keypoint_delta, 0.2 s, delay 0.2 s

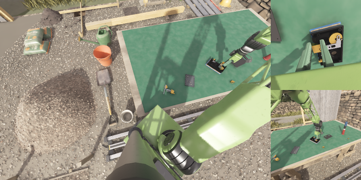R 803 674 511, 0 100 -1, -71 -1 -71, 24. Base. Camera 713, 0 93 36, 100 0 0

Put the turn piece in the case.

R501503499493500493506500507
